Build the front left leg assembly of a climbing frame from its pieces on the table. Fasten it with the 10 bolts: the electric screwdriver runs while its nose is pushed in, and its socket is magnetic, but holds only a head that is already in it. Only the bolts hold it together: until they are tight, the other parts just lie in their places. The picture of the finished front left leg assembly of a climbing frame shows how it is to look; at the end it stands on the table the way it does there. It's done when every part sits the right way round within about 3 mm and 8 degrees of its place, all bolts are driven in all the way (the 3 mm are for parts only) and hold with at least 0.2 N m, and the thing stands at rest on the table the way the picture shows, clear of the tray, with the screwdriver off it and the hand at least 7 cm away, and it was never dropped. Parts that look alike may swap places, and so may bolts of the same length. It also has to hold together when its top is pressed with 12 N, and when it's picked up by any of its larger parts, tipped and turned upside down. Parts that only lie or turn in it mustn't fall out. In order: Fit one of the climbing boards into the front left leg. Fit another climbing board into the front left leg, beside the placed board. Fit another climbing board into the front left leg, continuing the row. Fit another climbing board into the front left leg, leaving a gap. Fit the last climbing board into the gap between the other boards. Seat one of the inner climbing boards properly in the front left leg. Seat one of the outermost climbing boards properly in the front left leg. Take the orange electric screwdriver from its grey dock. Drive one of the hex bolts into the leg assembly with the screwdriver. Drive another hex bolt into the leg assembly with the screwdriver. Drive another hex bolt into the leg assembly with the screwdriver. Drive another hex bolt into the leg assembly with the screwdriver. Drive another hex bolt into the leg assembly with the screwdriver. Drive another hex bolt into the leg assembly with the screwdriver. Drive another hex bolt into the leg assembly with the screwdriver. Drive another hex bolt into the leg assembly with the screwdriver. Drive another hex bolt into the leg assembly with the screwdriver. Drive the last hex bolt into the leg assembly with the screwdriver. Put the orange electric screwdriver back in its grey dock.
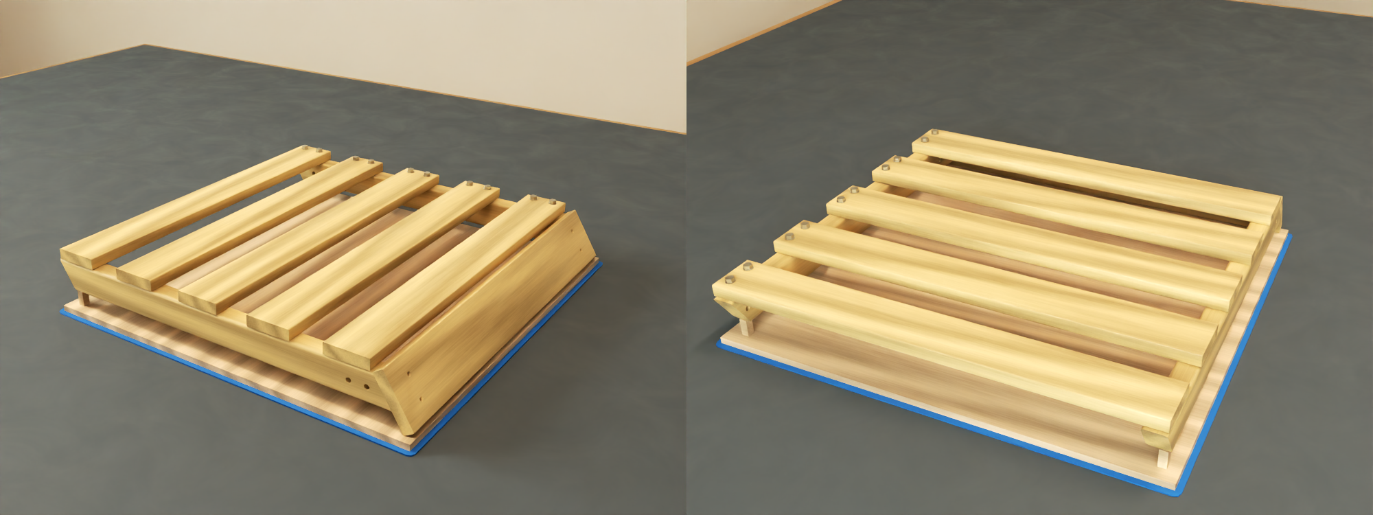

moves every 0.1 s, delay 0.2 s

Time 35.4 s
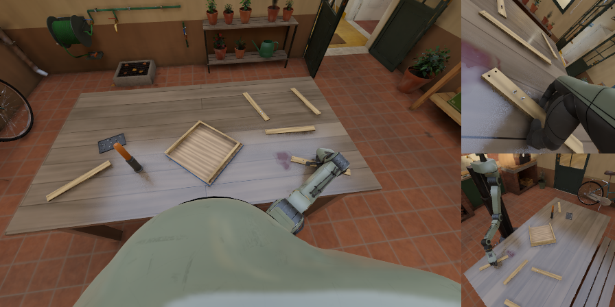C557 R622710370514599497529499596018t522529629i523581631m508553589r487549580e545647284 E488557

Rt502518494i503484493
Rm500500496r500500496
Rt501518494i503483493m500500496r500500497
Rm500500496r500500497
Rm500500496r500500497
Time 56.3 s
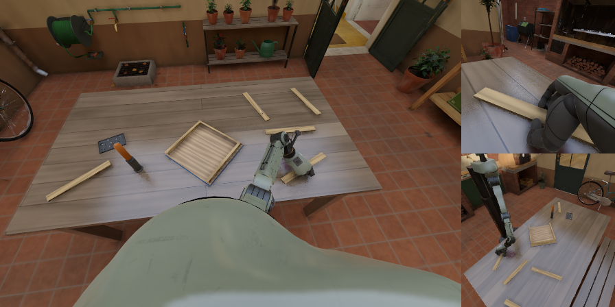C557 R601710363538590521554497416016t522531629i523580631m508553580r487550570e524648298 E488557

Rt502515494i503484493m500501498r500500499
R500500500t501516494r500501499
R500498500t501516493i502483492
R500495500t501517493i503483492m500500499r500501499
R500490500t501518492r500500499
R500487500i503482491m500500499
R500486501m500500499r500500499
R500488501t502518492i503482491
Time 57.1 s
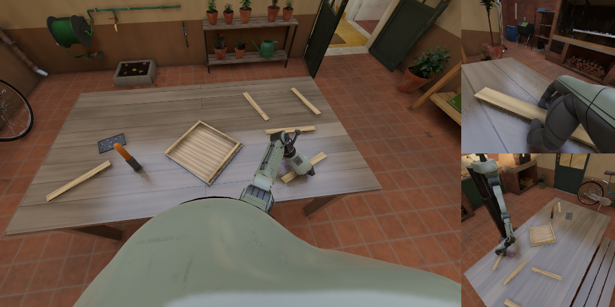C557 R601708362538590521554497416016t522531630i524579631m508554577r487551569e523648297 E488557

R500491500
R500495500
hold
hold
hold
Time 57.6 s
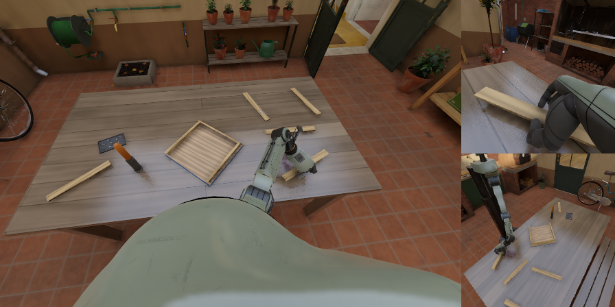C557 R601703362538590521554497416016t523531630i524579631m508554576r487551568e523649297 E488557

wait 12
R498499500499499501500
R494496501499497500500
R487491503499494500500
R477486505499489500500
R468482507499484500500
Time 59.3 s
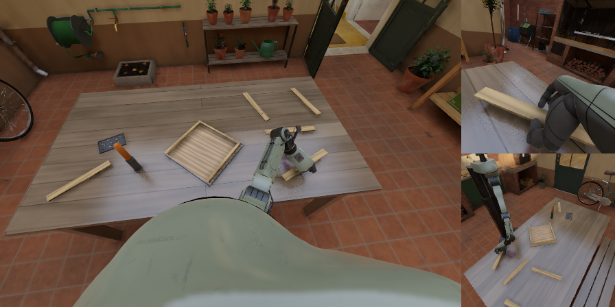C557 R598701363537591522558496418016t523531630i524579631m508554576r487551568e521650295 E488557

R461480507498480500500
R457480508497477500500
R456482509497476500500
R455485510498476500500
R454488510498476500500
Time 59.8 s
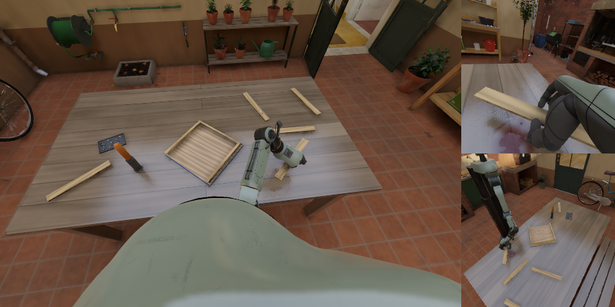C557 R577690368526592530584493446016t523531630i524579631m508554576r487551568e510658283 E488557

R454490510497476500500
R454492511497475500500
R454494512498475500500
R453495511498475501500
R452496511497475501500
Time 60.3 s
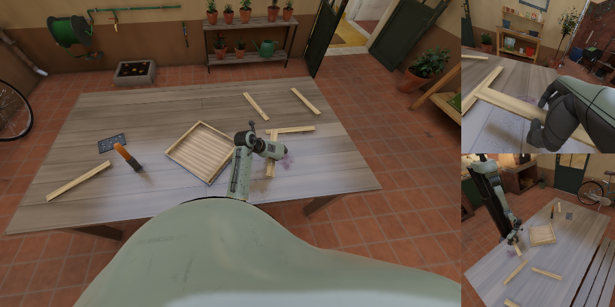C557 R553685373513593533599491485016t523531630i524579631m508554576r487551568e504662275 E488557

R453496512497474501500
R453499512498474501500
R452501513498475501500
R452504513498475501500
R453506512498474501500
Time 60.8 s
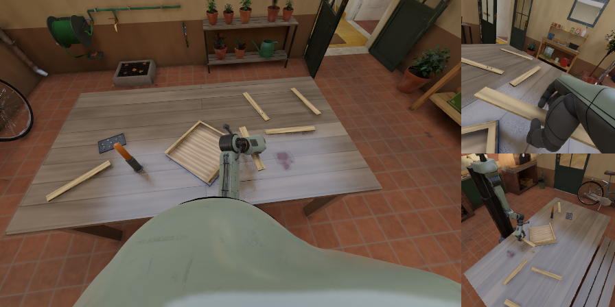C557 R524684381496595530593492537016t523531630i524579631m508554576r487551568e499664268 E488557

R455508511497475501500
R455511512497476501500
R459514512498478501500
R468515509499483501500
R479513506499488501500
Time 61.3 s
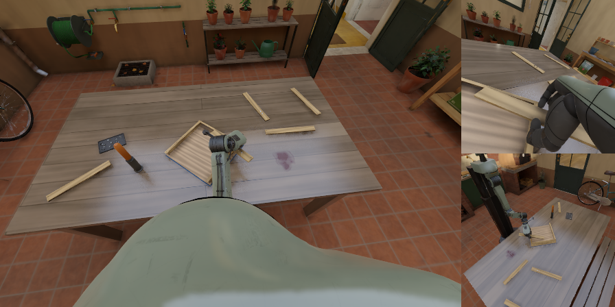C557 R501689386485597520569496572016t523531630i524579631m508554576r487551568e498664268 E488557

R489509503500493501500
R495505502
hold
hold
hold
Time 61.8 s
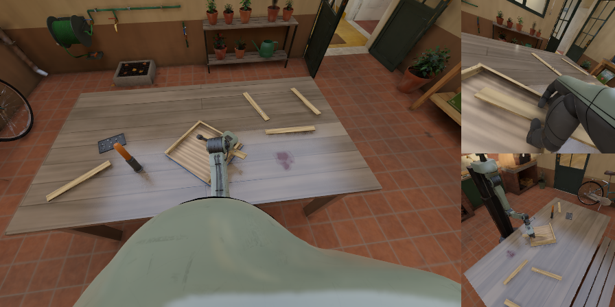C557 R492694389482597517557497582016t523531630i524579631m508554576r487551568e497663268 E488557

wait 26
R500501500
R500503500
R500506500
R499509500499499500500
R499511501
R500511501
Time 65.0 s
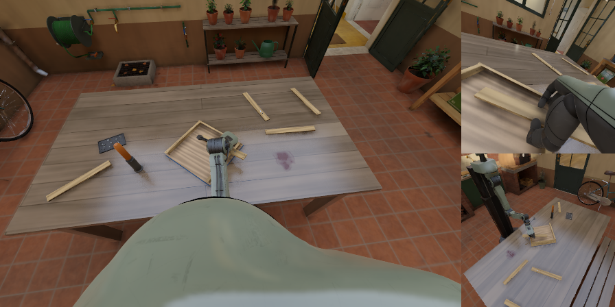C557 R492696389482597517557497582016t523531630i524579631m508554576r487551568e497663268 E488557

R500509500
R500506500
R500504500
hold
R500501500
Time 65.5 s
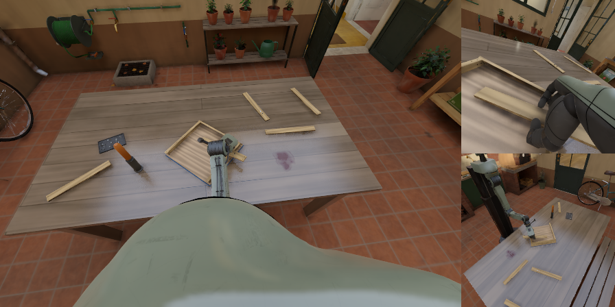C557 R492701389481597516557497582016t523531630i524579631m508554576r487551568e497664268 E488557

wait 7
Rt501514494i502486494
Rt500505498i500495498
R500500500t500499500i500501500
hold
Rt500498500i500501500
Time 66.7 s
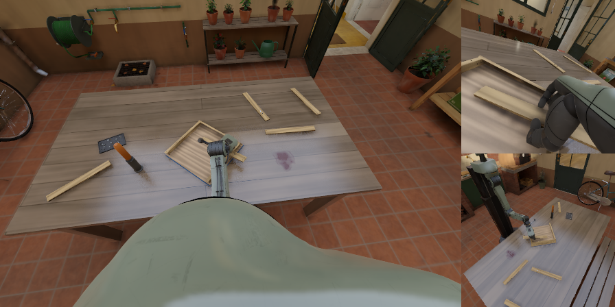C557 R492701389481597516557497582016t523531630i523579631m508554576r487551568e497664268 E488557

Ri500502500
Rt500497500i500503500
Rt500494500i499507500m500499506r500498505
Ri499507500m500498509r500497508
Rt499497499i499505499m500498509r500497508
Rm500500507r500499506
Rr500500504
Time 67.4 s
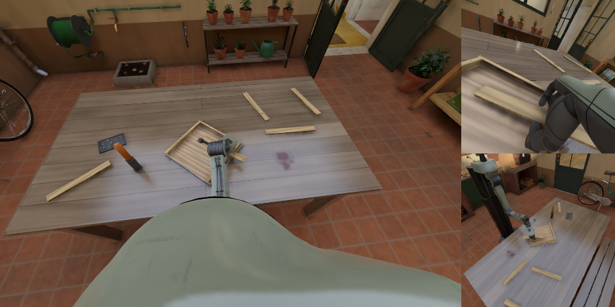C557 R492701389481597516557497582027t523524630i523587631m508552583r487549574e497664268 E488557

Rm500501503
R500499500
R500497500r500500501
R500492500
R500488500
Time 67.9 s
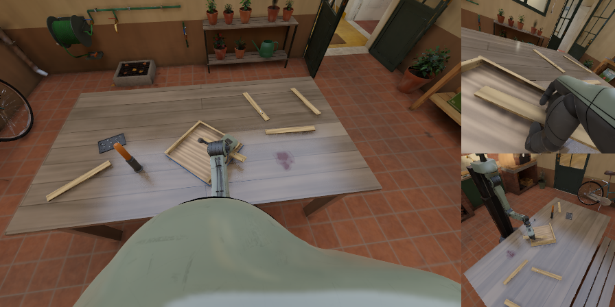C557 R492701389481597516557497582027t522524629i522588630m508553589r487548579e497664268 E488557

R500485500
R500485500
R500488500
R500491500
hold
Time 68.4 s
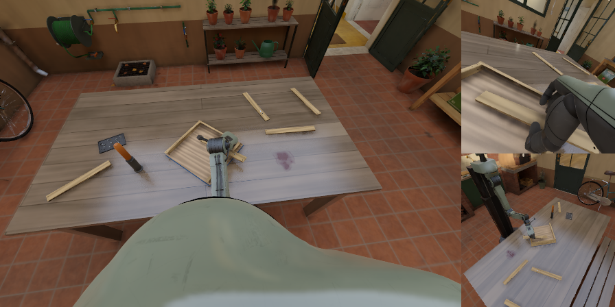C557 R492694389481597516557497582027t522524629i522588630m508553589r487548580e497663269 E488557

hold
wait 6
Rt500499503i499503505
Rt501492513i498512515
Rt502478519i497526518
Rt501469515i499527512
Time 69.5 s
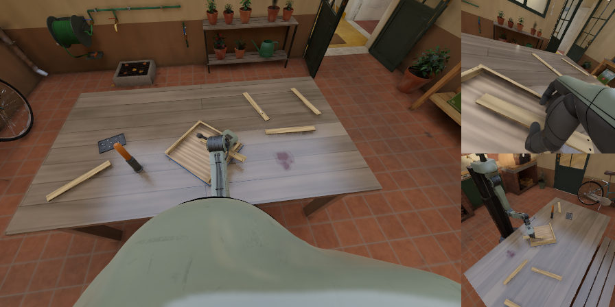C557 R492693389481597516557497582029t522523631i522591634m508553589r487548580e497663269 E488557

Rt499473506i500521503
Rt496485500
Rt497494499i500505499
hold
hold
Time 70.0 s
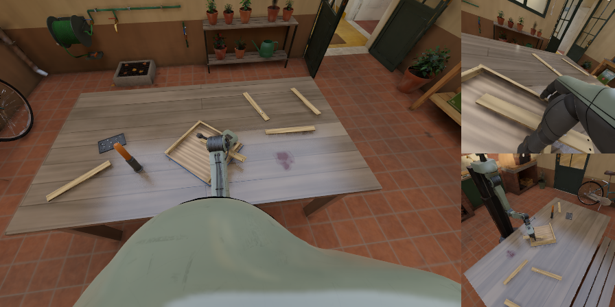C557 R492693389481597516557497582081t521488648i520624649m508553589r487548580e497663269 E488557

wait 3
R501499499t500502501i500492502
R503499498500500501500t500505501i500488502
R506498496t500509501i500486501
R512497492501501501500t500511501i500489500
R518496488501501502500t500509501i500490500
R521496485501501502500t500507499i500490500
R523495483501501502500t500505498i500489500
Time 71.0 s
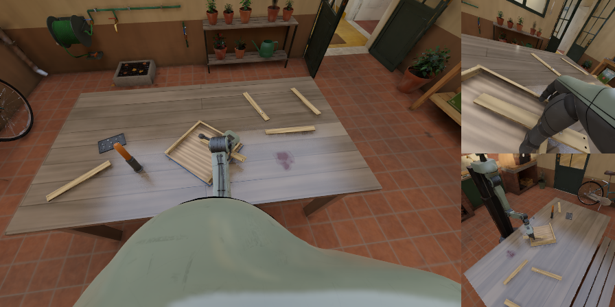C557 R496691386480596517557498582063t520498651i520608650m508553589r487548580e499664266 E488557

R524495483501501502500t500507499i500489500
R524495484501501502500t499509500i500489500
R524495484501501502500t499510500i500495500
R523495484501501502500t500511500i500495500
R520496485500501502500t500511500
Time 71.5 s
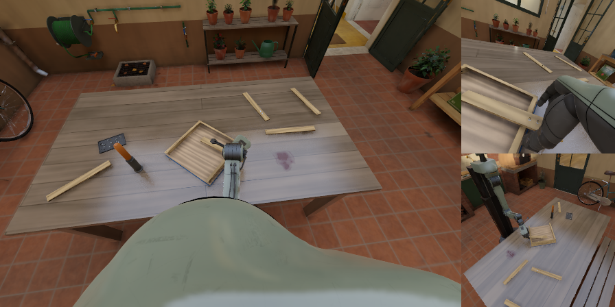C557 R507689378476595519559499581046t520508649i520593650m508553589r487548580e501665259 E488557

R515497488500501502500t500501500i500498500
R510498492t500508499i501490498m500500499r500500498
R506500495t501518497i502480496m500500496r500500496
Rt502529494i504472492
Rt500499501i499509502m500499500r500500499
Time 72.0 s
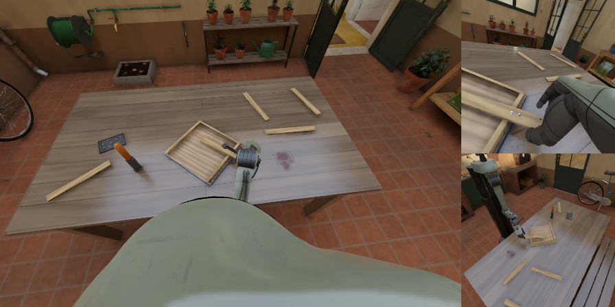C557 R517687371473594520560500580027t519521648i520583649m508553589r487548579e501666253 E488557

Rm500500503r500500503
Rr500500504
Rm500500502
hold
hold
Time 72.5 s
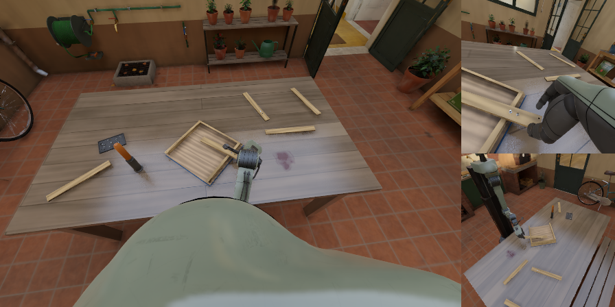C557 R518687371473594520560500580024t520526649i520587650m508552588r487548579e501666253 E488557

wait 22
R500501500
R500503500
R499507500
R498509501
R498510500
R499510500
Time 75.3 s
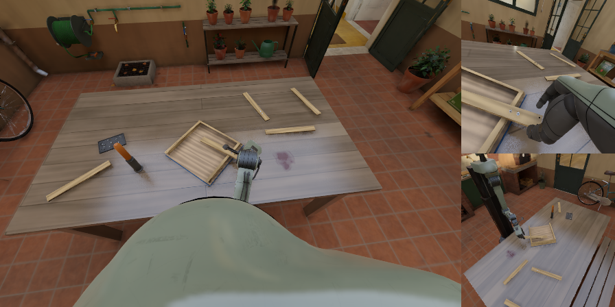C557 R517688371473594520560500580027t519524649i520588650m508552589r487548580e501666253 E488557

R500508500
R500505500
hold
hold
Rt500503500i500497500
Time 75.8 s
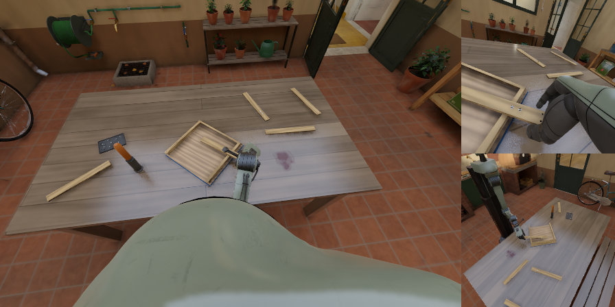C557 R517693371473594520560500580027t519524649i520588650m508552589r487548580e501666251 E488557

Rt500506500i500494500
hold
Rt500505500i500494500
Rt500504500i501494500
Rt500499500i500496500
Rt500503499i500495499r500500499
Rt501508498i501492498m500500497r500500497
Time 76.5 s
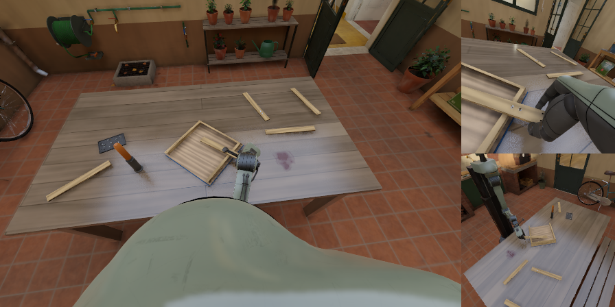C557 R517693371473594520560500580017t520530649i520582651m508552589r487548580e501666251 E488557

Rt501512497i502490497m500500496r500500496
hold
Rt500512498i501489498m500500496r500500496
Rm500500496
R500499499m500500496r500500497
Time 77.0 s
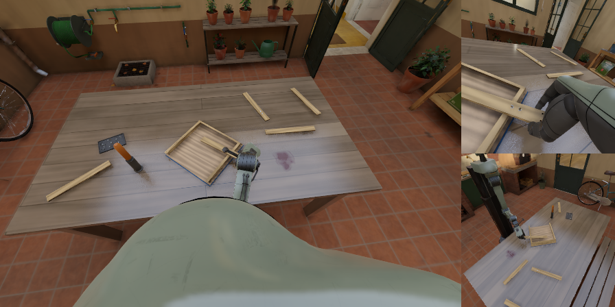C557 R517693371473594520560500580016t520531648i521580650m508552586r487548576e501666251 E488557

R501496499i502489497m500500496r500501497
R503490498m500500496r500501497
R505482497m500500496r500501497
R507474495m500501497r500501497
R507466495m500501498
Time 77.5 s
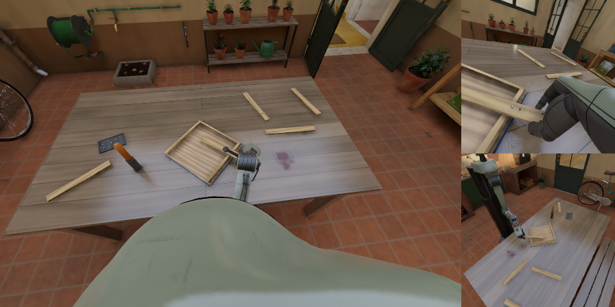C557 R518690370473594520560500580016t519531649i521580650m508552579r487549571e501666252 E488557

R507461495m500502498r500501498
R505460497500500500500m500501499r500502499
R502460500t501511497
R499460502
R496460503t502511497
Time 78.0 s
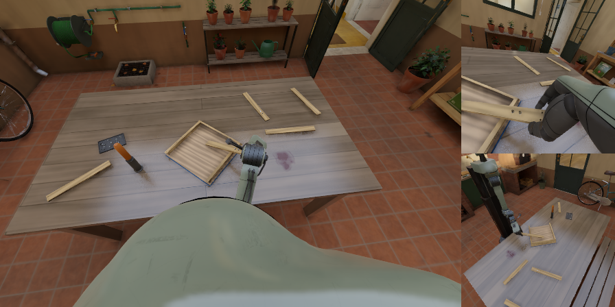C557 R521673368473594521560499580017t519531649i521580650m508554576r487551568e503665257 E488557

R493461504t502511498
R490462507
R486466510
R481471514
R478477516t501509498
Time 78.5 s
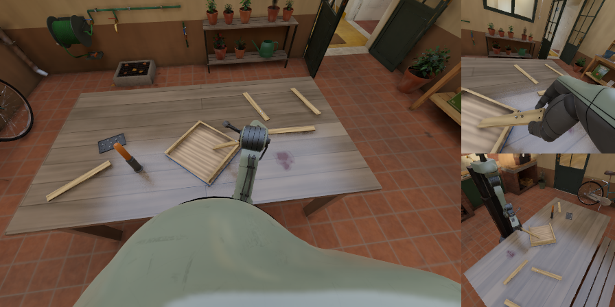C557 R518651370473594521561499580015t520532648i521579650m508554576r487552568e506662273 E488557

R477483517
R477489516
R477492515
R477493515
R477495516
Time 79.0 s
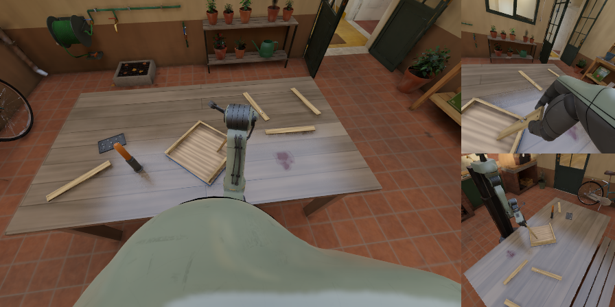C557 R507640378473594521561500580013t520533648i521578650m508554576r487552568e503656288 E488557

R477497517
R477498516
R477499516
R477499516t501509498
R478500516
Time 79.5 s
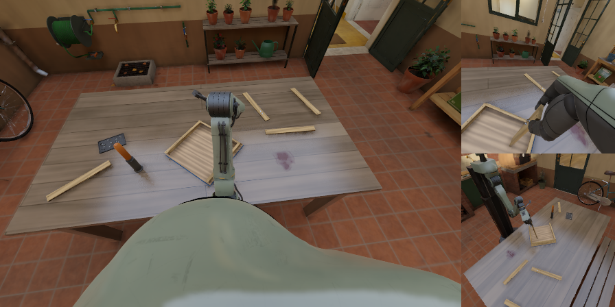C557 R494637387473594520560500580012t520534648i521577650m508554576r487552568e497653296 E488557

R479502516
R481503514
R484502511
R488501507
R493501504
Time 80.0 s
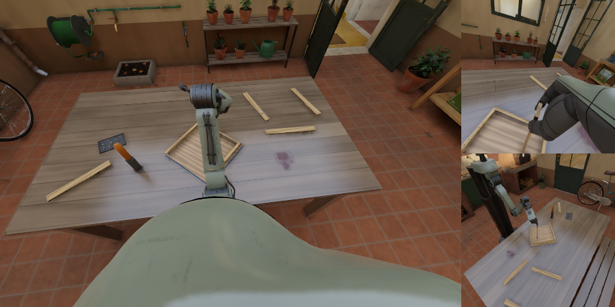C557 R481637396473594520560500580012t521534648i521577650m508554576r487552568e490649301 E488557

hold
hold
hold
hold
hold
hold
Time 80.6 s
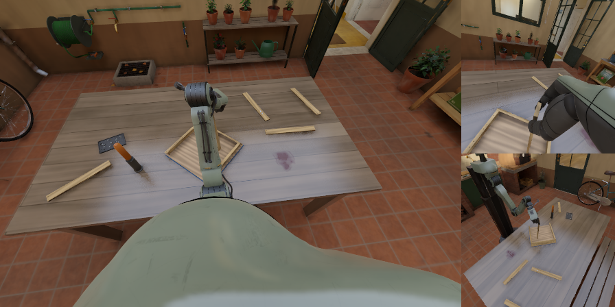C557 R479638398473594521560499580012t521534648i521577650m508554576r487552568e489649301 E488557

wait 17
R499501501
R497501503
R492502506t500508498
R485505511
R478508516
R473510520
R470512522
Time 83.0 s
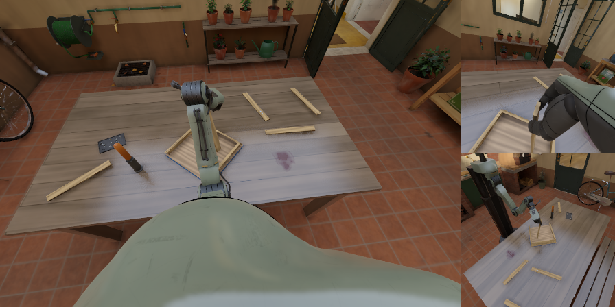C557 R474639401473594521560500580012t521534648i521577650m508554576r487552568e487648302 E488557

R469515522
R468516522
R468519522
R469521522
R471523522
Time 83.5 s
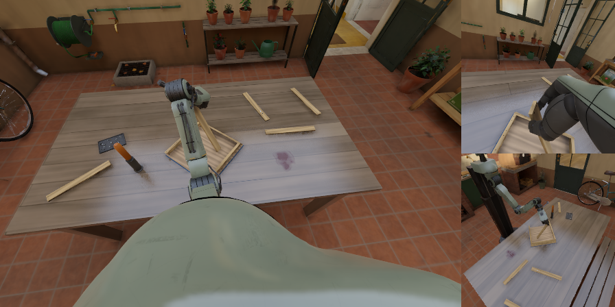C557 R457647413474594520560500580012t520534648i521577650m508554576r487552568e480643306 E488557

R473524521
R475527518
R476529516
R477531514
R479532513
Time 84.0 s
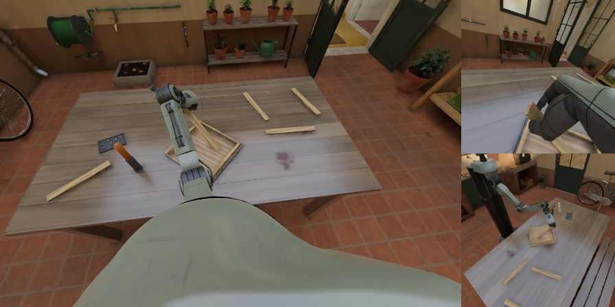C557 R440663425474594520560500580012t520534648i521577650m508554576r487552568e472637311 E488557

R481534511t501508498
R485535510
R488534509
R490532507501500501500
R493526505
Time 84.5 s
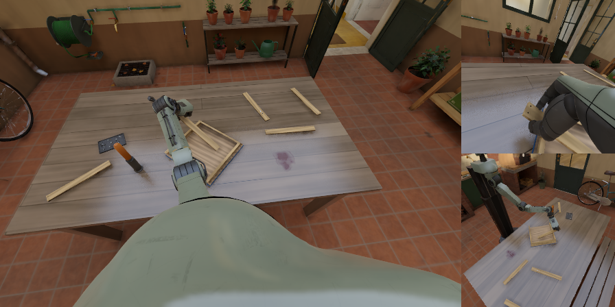C557 R431682431474594520560499580012t520534648i521577650m508554576r487552568e467632314 E488557

R496521503
R497515502
R498510502
R499506501
R500504501t501506499i500494499
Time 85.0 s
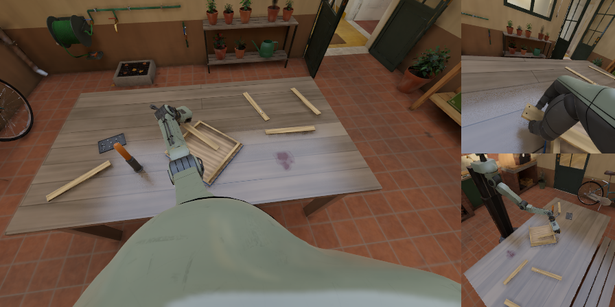C557 R428693433473594521560499580012t520534648i521577650m508554576r487552568e465629316 E488557

Rt500502500i500498500
Rt500499500i501500500
Ri500501500
Rt500499500
Rt500499500i500501500
Rt500497500i500503500
Rt500493500i499508500m500499505r500498504
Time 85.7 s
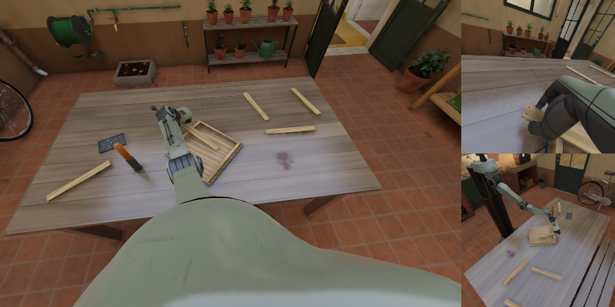C557 R428694433473594521560499580015t520532648i521579650m508554576r487552568e465628317 E488557

Rt500493500m500499507r500499506
Ri499506500m500500507r500499506
Rm500500507r500499506
Rm499500506r500498505
Rm499499505r500498505
Rm500500502
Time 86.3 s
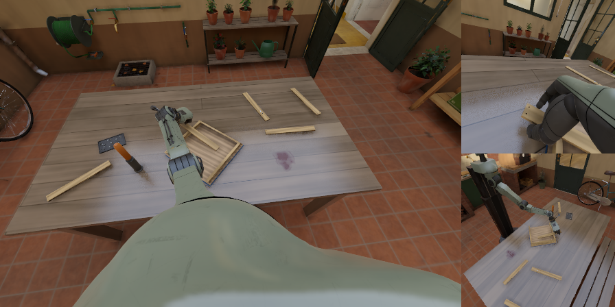C557 R428694433473594521560499580026t520525648i520588650m508553584r487550575e465628317 E488557

Rm500500502
hold
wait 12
R500498500
R500496500
R502494498
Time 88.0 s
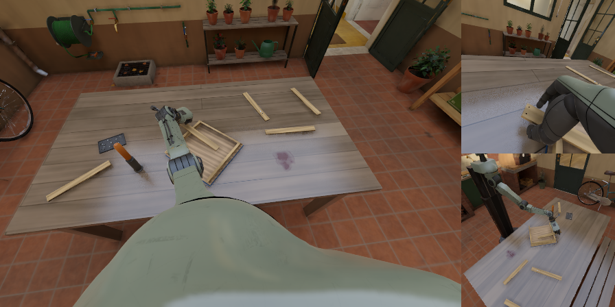C557 R428693433473594521560499580027t520524648i520589650m508552589r487548579e465628317 E488557

R506493496499500499500
R512493491498500497500
R519495486498500496500
R526500482497500496500
R532504479496500495500
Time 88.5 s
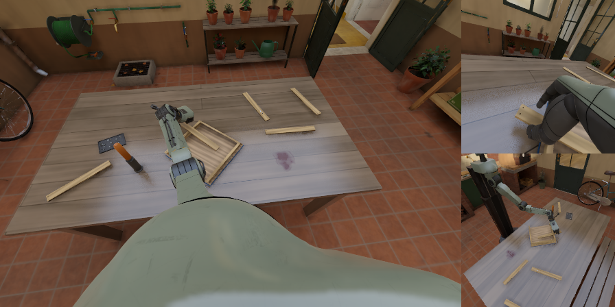C557 R432690430476595520560499580027t520524648i520589650m508552589r487548579e467632314 E488557

R531505479496500495500
R527505481496500495500
R519504486497500496500
R512504492498500497500
R506503497
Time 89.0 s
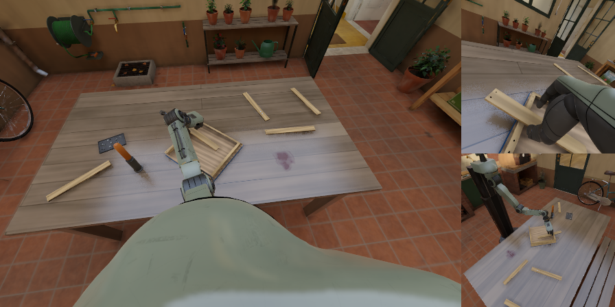C557 R448692420484598514560498580027t520524648i520589650m508552589r487548579e474643305 E488557

R502501499
hold
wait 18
R500502500
R500504500
R500507500
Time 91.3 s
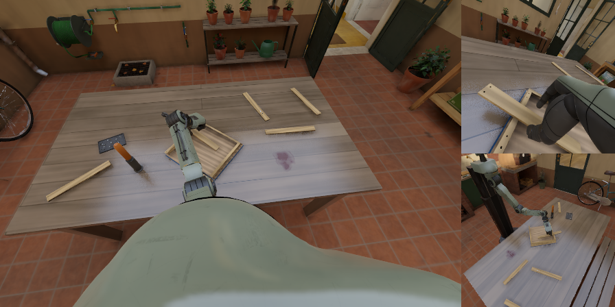C557 R450693418486598513560498580027t520524648i520589650m508552589r487548579e476644304 E488557

R500510501
R500510501
R500508501
R500506500500500499500
R500503500
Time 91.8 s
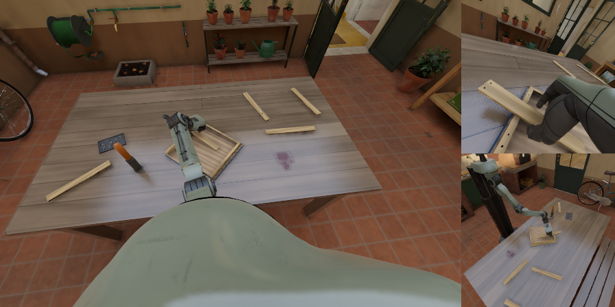C557 R450697418486598512560498580027t520524648i520589650m508552589r487548579e476644304 E488557

hold
hold
Rt500502500i500497500
Rt500504500i500495500
Ri500495500
Rt499503500i500495500
